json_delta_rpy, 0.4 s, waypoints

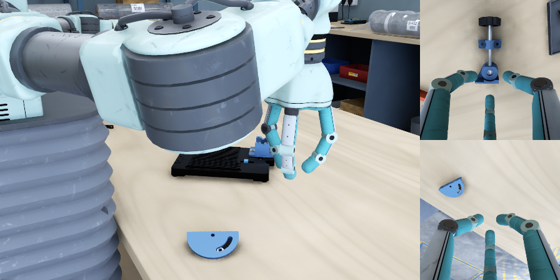R 406 -403 200, 0 0 -100, 18 -98 0, 26, tips 0 -21 147, 18 11 146, -18 11 146. L 558 534 60, -6 1 -100, -19 98 2, 50, tips 0 33 146, 28 -17 147, -28 -17 147. Base. Camera 47 -841 438, 43 84 -34, 89 -46 -1

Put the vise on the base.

{"right": {"position": {"x": 0.1, "y": 0.1, "z": 0.0}, "index": {"index_x": -0.1, "index_y": -0.2, "index_z": -0.6}, "middle": {"middle_x": 0.6, "middle_y": -0.2, "middle_z": -0.3}}, "left": {"position": {"x": -3.4, "y": 0.9, "z": -43.8}, "thumb": {"thumb_x": 0.0, "thumb_y": 0.4, "thumb_z": 0.7}, "index": {"index_x": 0.4, "index_y": 0.5, "index_z": 0.0}, "middle": {"middle_x": -0.3, "middle_y": -0.3, "middle_z": 0.1}}, "base": {"forward": 0.0, "left": -0.1, "turn_left": 0.0}}
